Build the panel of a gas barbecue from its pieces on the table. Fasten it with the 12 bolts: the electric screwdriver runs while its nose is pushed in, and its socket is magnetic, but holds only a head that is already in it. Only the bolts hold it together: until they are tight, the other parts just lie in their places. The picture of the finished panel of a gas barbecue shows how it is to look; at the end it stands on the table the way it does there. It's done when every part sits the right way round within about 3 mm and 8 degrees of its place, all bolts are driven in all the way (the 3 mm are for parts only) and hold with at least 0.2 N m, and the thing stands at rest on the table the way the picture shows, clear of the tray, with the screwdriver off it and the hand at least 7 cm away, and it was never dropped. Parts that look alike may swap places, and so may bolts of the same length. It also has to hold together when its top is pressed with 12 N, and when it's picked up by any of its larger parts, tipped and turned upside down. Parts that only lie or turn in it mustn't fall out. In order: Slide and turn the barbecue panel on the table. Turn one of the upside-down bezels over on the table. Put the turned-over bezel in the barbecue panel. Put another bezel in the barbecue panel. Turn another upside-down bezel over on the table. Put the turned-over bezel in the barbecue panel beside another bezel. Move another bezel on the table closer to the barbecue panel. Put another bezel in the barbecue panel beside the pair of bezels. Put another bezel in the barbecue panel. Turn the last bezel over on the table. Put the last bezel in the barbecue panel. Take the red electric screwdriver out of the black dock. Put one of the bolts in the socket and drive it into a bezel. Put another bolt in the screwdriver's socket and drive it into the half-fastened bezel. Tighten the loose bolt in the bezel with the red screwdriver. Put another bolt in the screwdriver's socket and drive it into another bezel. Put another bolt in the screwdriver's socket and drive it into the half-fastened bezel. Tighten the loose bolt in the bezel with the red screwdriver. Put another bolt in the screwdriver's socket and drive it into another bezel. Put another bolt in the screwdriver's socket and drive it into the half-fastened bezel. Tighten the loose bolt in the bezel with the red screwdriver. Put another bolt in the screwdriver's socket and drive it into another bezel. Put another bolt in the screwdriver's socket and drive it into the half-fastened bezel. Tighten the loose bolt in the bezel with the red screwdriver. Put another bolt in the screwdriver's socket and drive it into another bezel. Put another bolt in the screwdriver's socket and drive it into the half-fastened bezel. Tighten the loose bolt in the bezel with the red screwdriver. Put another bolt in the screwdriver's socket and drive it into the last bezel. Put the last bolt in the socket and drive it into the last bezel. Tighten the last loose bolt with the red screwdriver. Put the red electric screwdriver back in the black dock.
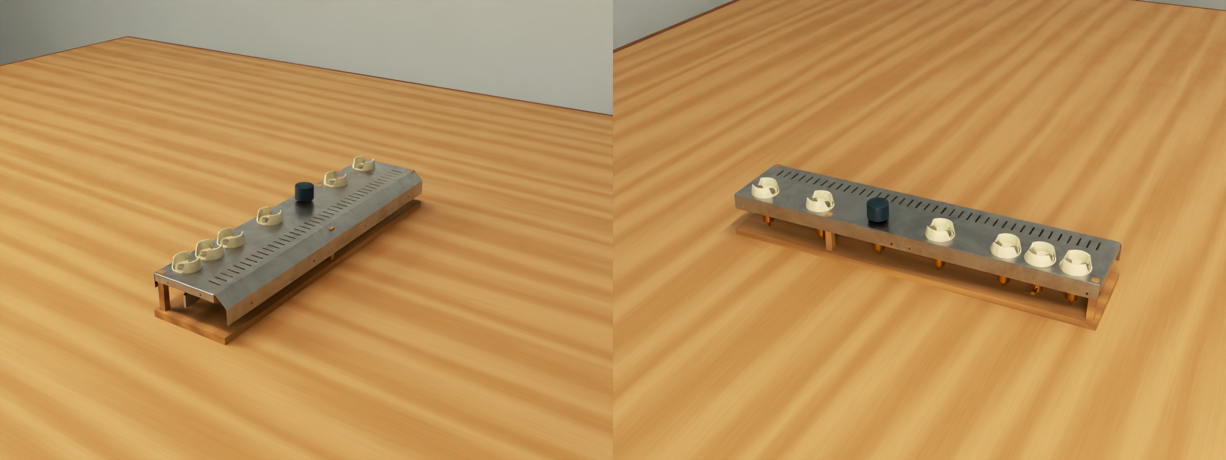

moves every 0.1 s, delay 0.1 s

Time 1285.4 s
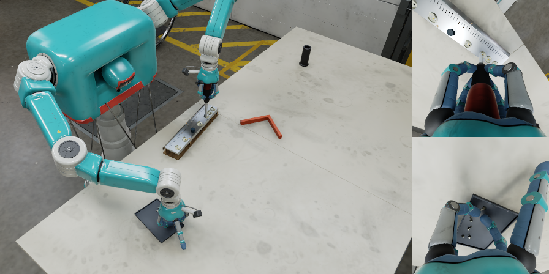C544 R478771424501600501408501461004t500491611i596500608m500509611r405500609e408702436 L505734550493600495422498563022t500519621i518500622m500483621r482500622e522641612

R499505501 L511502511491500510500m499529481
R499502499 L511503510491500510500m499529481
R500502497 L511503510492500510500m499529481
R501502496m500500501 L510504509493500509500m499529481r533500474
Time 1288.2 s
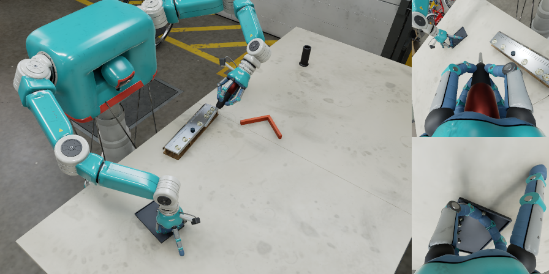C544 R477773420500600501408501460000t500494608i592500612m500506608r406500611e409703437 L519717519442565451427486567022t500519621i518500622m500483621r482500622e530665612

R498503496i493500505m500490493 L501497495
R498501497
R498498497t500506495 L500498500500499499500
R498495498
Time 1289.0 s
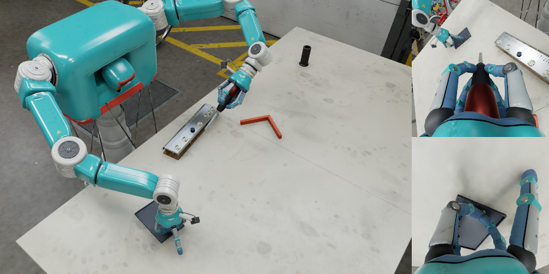C544 R476769419500600500408500460000t500494609i584500618m500505609r416500618e407701436 L520717516441563449427486567022t500519621i518500622m500483621r482500622e530666610

R499493501i498500501
Ri500500499
Ri499500501
Ri497500501
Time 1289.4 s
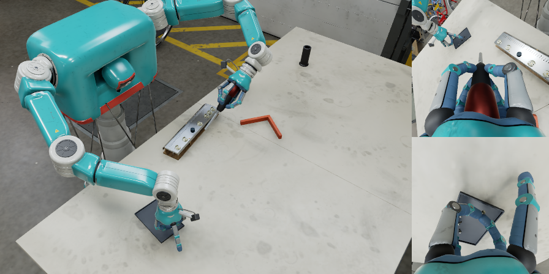C544 R476766419500600500408500460000t500494609i581500619m500505609r417500619e407700435 L520717516441563449427486567022t500519621i518500622m500483621r482500622e530666610

hold
Ri499500500
Ri498500501
Ri497500501
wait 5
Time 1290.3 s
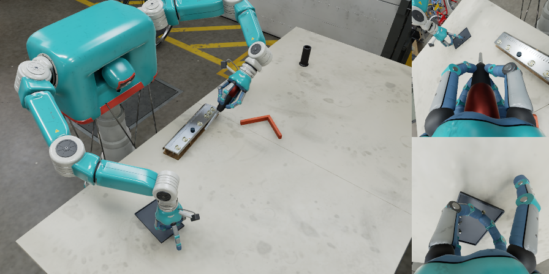C544 R476767419500600500408500460000t500494609i575500622m500505609r417500619e407700435 L520717516441563449427486567022t500519621i518500622m500483621r482500622e530666610

Lm500528482
hold
hold
hold
hold
Rm500489491
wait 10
Lr534500474
Lr534500473
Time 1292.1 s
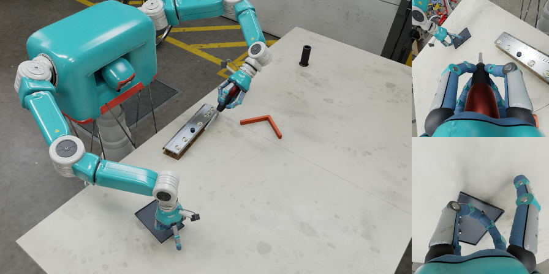C544 R476767419500600500408500460000t500494609i575500622m500505609r417500619e407700435 L520717516441563449427486567022t500519621i518500622m500483621r482500622e530666610

hold
Li470499481
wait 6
Li470499480
hold
hold
hold
Li470499480
Li470499480
Li470499480
Li470499480
Li470499480
Li470499480
Li470499480r534499473
Li470499480r534499473
Li470499480r534499473
Li470499480r534499473
Li470499480r534499473
Li470499480
Lt500478485i470499480
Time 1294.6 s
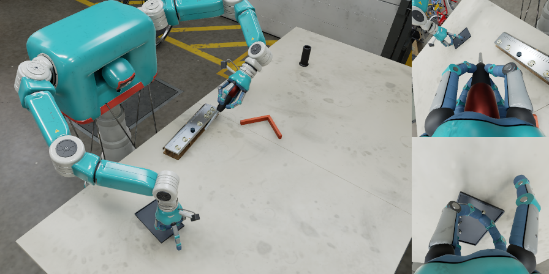C544 R476767419500600500408500460000t500494609i575500622m500505609r417500619e407700435 L520717516441563449427486567022t500519621i518500622m500483621r482500622e530666610

Li470499480
Li470499480
Lt500478486i470499480r534499473
Li470499480r534499473
Li470499480r534499473
R499498501500499500500 Li470499480r534499473
R500496505501496499500 Li470499480r534499473
R501493511501493497500 L499498502i470499480
R502490520502487495500 Li470499480
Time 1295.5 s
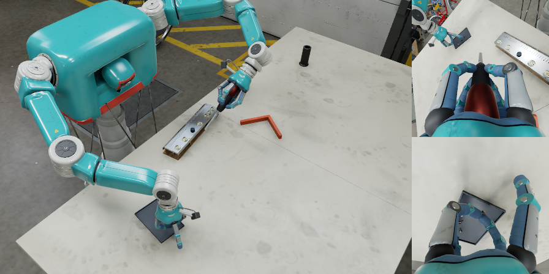C544 R477766420501600501410501456000t500494609i575500622m500505609r417500619e406700435 L520717516441563449427486567022t500519621i518500622m500483621r482500622e530666610

R503487529503481492500 L500498502i470499480r534499472
R505486537503476490500 Li470499480r534499472
R506486542502472488500 L500497502i470499480r534499473
R505486545501470487500 Li470499480r534499473
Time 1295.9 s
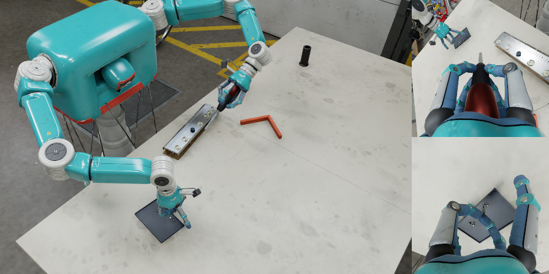C544 R479761434512599507429514431000t500494609i575500622m500505609r417500619e401699431 L520717516441563449427486567022t500519621i518500622m500483621r482500622e530666611

R505485545500470486500 L500497501i470499480r534499472
R506486545499471486500 Li470499480r534499472
R507488545498471485500 Li470499480r534499472
R507491546496471484500t500506496 Li470499480r534499472
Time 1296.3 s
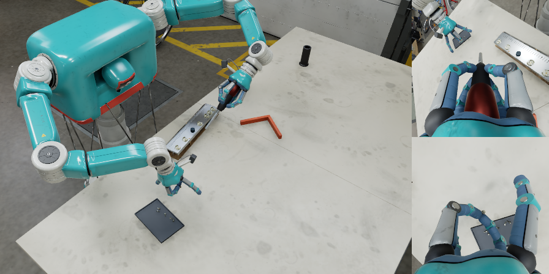C544 R482755454528595515470523407000t500494609i575500622m500505609r417500619e396700430 L521717516441563449427486567022t500519621i518500622m500483621r482500622e530666611

R507494546495471483500 L500498502i470499480r534499472
R508496547494472482500 Li470499480r534499472
R508496547493473482500 Li470499480r534499472
R507497543493476484500 L499497501i470499480r534499472
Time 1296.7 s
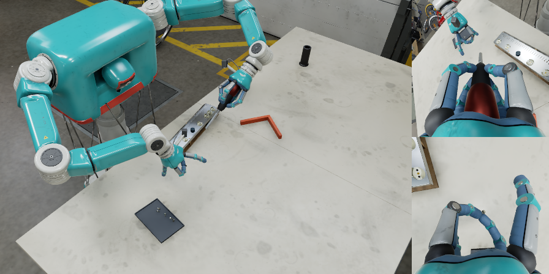C544 R486753474544587523518517403000t500494609i575500622m500505609r417500619e397704431 L521717517441563449427486567022t500519621i518500622m500483621r482500622e530666611

R506498536493480486500 L499498501i470499480r534499472
R505499525495486489500 L499500501i470499480r534499472
R502500516497492493500 L497504499499500501500i470499480r534499472
R501499508499496497500 L491510494i470499480r534499472e502516496
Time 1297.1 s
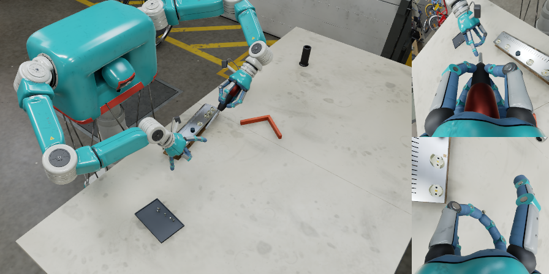C544 R489753488553580529545502411000t500494609i575500622m500505609r417500619e400707433 L521717517441563449427486567022t500519621i518500622m500483621r482500622e530667611

R500499503e500502501 L485516489i470499480m500528483r534499472
R499498500500500500500 L483517486i470499480r534499472e502515488
R499496500e499497501 L484512486i470499480r534499472
L487514491i470499480m500528482r534499472e501511491
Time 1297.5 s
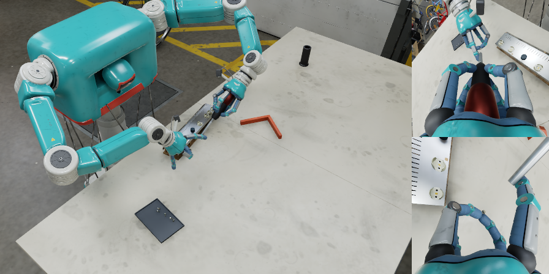C544 R489753489554579529547501412000t500494609i575500622m500505609r417500619e400708434 L515725511441562449427486567022t500519621i518500622m500483622r482500622e531672608

L492505494i470499480r534499472
L495505499i470499480r534499472
Li470499480r534499472
Li470499480r534499472
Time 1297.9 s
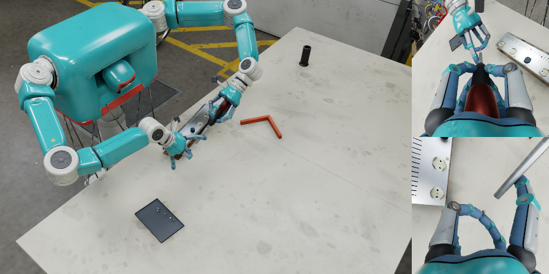C544 R489753489554579529547501412000t500494609i575500622m500505609r417500619e400709434 L512728509441562449427486567022t500519621i518500622m500483622r482500622e531675605

L499498501i470499480r534499472
Li470499480r534499472
Li470499480r534499472
Li470499480r534499472
Li470499480r534499472
Li470499480r534499472
Li470499480r534499472
Li470499480r534499472
Li470499480r534499472
Li470499480r534499472
Li470499480r534499472
Li470499480r534499472
Li470499480r534499472
Li470499480r534499472
Li470498480r534499472
Li470498480r534499472
Li470498480r534499472
Li470498480r534499472
Li470498480r534499472
Li470498480r534499472
Li470498480r534499472
Li470498480r534499472
Li470498480r534499472
Li470498480r534499472
Li470498480r534499472
Li470498480r534499472
Li470498480r534499472
Li470498480r534499472
Li470498480r534499472
Li470498480r534499472
Li470498480r534499472
Li470498480r534498472
Li470498480r534498472
Li470498480r534498472
Li470498480r534498472
Li470498480r534498472
Li470498480r534498472
Li470498480r534498472
Li470498480r534498472
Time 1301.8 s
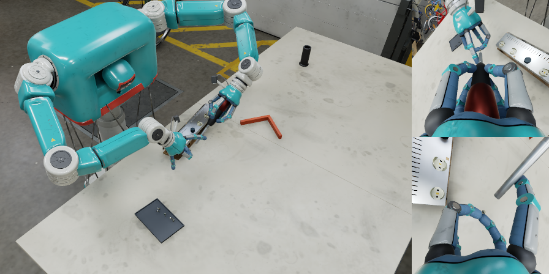C544 R489753489554579529547501412000t500494609i575500622m500505609r417500619e400709434 L512728509441562449427486567022t500519621i518500622m500483622r482500622e531675605

Li470498480r534498472
Li470498480r534498472
Li470498480r534498472
Li470498480r534498472
Li470498480r534498472
Li470498480r534498472
Li470498480r534498472
Li470498480r534498472
Li470498480r534498472
Li470498480r534498472
Li470498480r534498472
Li470498480r534498472
Li470498480r534498472
Li470498480r534498472
Li470498480r534498472
Li470498480r534498472
Li470498480r534498472
Li470498480r534498472
L498499500t500479487i470498480r534498472
L496501498i470498480r534498472
L493503495i470498480r534498472
L491505493i470498480r534498472
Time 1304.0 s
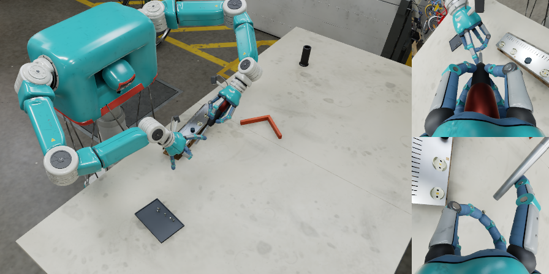C544 R489753489554579529547501412000t500494609i575500622m500505609r417500619e400709434 L511728509441562449427486567022t500519621i518500622m500483622r482500622e531675605

L492505494i470498480r534498472
L494503496i470498480r534498472
L496500499i470498480r534498472
L498499500i470498480r534498472
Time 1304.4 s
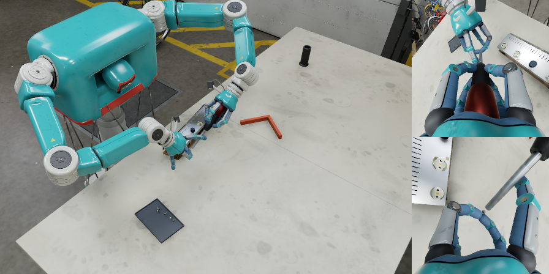C544 R489753489554579529547501412000t500494609i575500622m500505609r417500619e400709434 L508731506441562449427486567022t500519621i518500622m500483622r482500622e531677602

Li470498480r534498472
Li470498480r534498472
Li470498480r534498471
Li470498480r534498471
Li470498480m501528482r534498472
Li470498480m501528482r534498472
Li470498480m501528482r534498472
Li470498480m501528482r534498472
Li470498480m501528482r534498472
Li470498480m501528482r534498472
Li470498480m501528482r534498472
Li470498480m501528482r534498472
Li470498480m501528482r534498472
Li470498480m501528482r534498472
Li470498480m501528482r534498472
L499498501i470498480m501528482r534498472
L498499500i470498480m501528482r534498472
L497500500i470497480m501528482r534498472
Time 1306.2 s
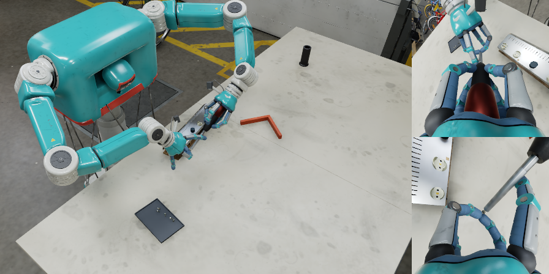C544 R489753489554579529547501412000t500494609i575500622m500505609r417500619e400709434 L508731506441562449427486567022t500519621i518500622m500483622r482500621e531677602

L496501499i470497480m501528482r534498472
L496502498i470497480m501528482r534498472
L496501498i470497480m501528482r534498472
R500497501 L496501498i470497480m501528482r534498472
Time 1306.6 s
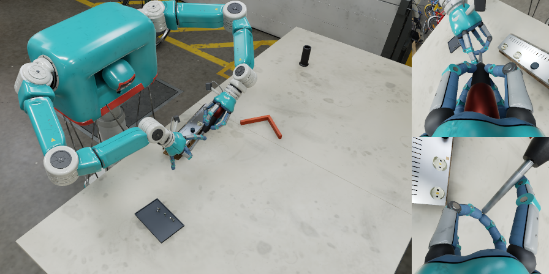C544 R489753489553579529547501412000t500494609i575500622m500505609r417500619e400709434 L507732505441562449427486567022t500519621i518500622m500483622r482500621e531678601

L498500498i470497480m501528482r534498472
L499499498503498502500i470497480m501528482r534498472
L499499498514486512500i470497480m501528482r534498472
L499499499524473521500i470497480m501528482r534498472e499487495
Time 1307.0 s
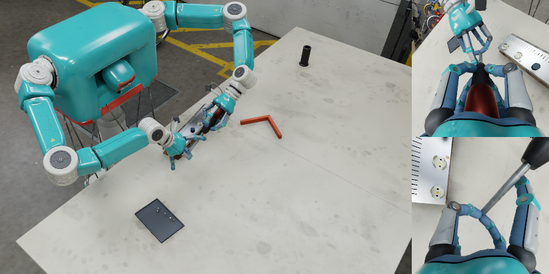C544 R489753489553579529547501412000t500494610i575500622m500506610r417500619e400709433 L507733504441562449427484566022t500519621i518500622m500483622r482500621e531678600

Rm500488490 L498499500528468525500i470497480m501528482r534498472
L498499501529467526500i470497480m501528482r534498472
R500498502 L499499501529467526500i470497480m501528482r534498472e497483494
Rm500489490 L499499500527470523500i470497480m501528482r534498472
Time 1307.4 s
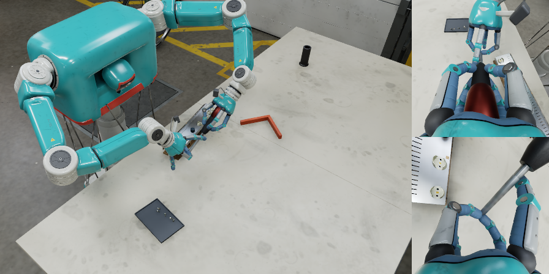C544 R489753489553579529547501412000t500494610i575500622m500506610r417500619e400708434 L506733504441562448422439516022t500519621i518500622m500483622r482500621e530672598

L499498499516481514500i470497480m501528481r534498471
Rt500505495 Li470497480m501528481r534498471
Li471497480m501528482r534498472
Li471497480m501528482r534498472
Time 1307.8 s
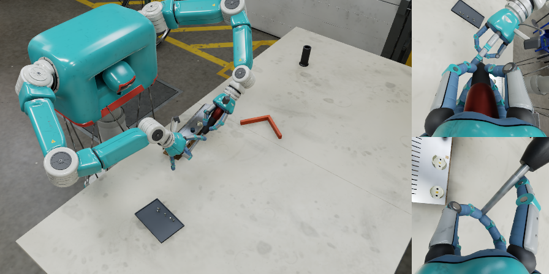C544 R489753489554579529547501412000t500494610i575500622m500505610r417500619e400709433 L507733504442562447438424478022t500519621i518500622m500483622r482500621e529668597

Li471497480m501528482r534498472
Li471497480m501528482r534498472
Rt500505496 L499498500499500499500i471497481m501528482r534498472
L499498500493507493500i471497481m501528482r534498472
L499499499485516486500i470497480m501528481r534498471
L499499500486514488500i470497480m501528481r534498471
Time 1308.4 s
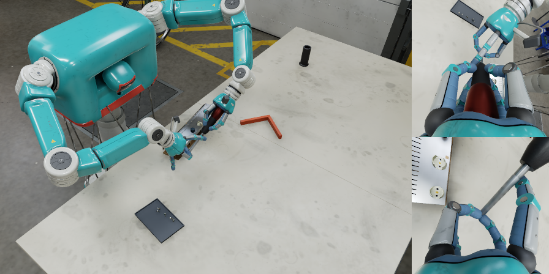C544 R489753489554579529547501412000t500494609i575500622m500505609r417500619e400709433 L506733504442562448435426484022t500519621i518500622m500483622r482500621e530668597

Li471497480m501528482r534498472
Li471497480m501528482r534498472
Li471497480m501528482r534498472
Li471497480m501528482r534498472
Li471497480m501528481r534498471
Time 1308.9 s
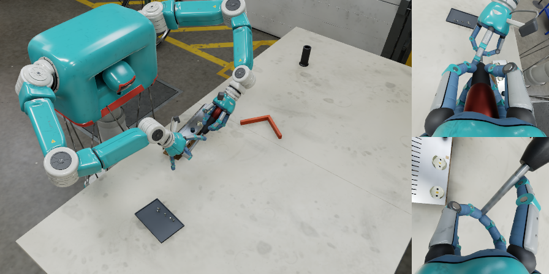C544 R489753489554579529547501412000t500494609i575500622m500505609r417500619e400709433 L507733504441562448427432501022t500519621i518500622m500483622r482500621e530671598

Li471497480m501528481r534498471
Rt500503498m500494495r499500500 Li471497480m501528482r534498472
Rt500501500m500499500 Li471497480m501528482r534498472
Rt500499500m500501500 Li471497480m501528482r534498472
Rt500497500m500503500 Li470497480m501528481r534498471
Rt500496500m500503500r501500501 Li470497480m501528481r534498471
Rr500500501 Li470497480m501528481r534498471
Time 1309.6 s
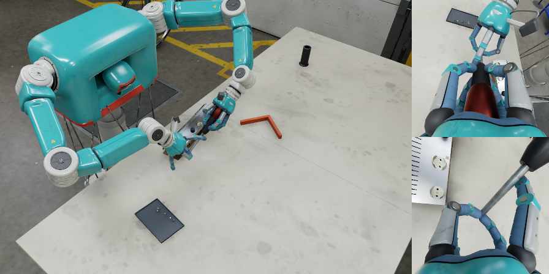C544 R489753489554579529547501412000t500493610i575500622m500507610r416500618e400709433 L507733504442562447427432501022t500519621i518500622m500483622r482500621e530671598

Rt500498500i501500499m500502499r499500500 Li470497480m501528481r534498471
Ri502500499 Li470497480m501528482r534498472
L499497500i470497480m501528482r534498472
L500496501i470497480m501528481r534498471
